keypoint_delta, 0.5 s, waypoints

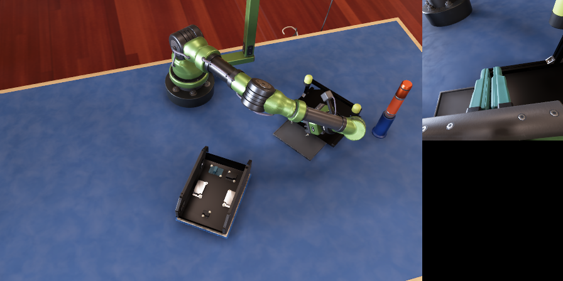R 272 1054 845, -66 44 61, 68 0 73, 6. Camera 1086, 0 82 57, 100 0 0

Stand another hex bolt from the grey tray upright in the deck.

R499504499504500504498500497
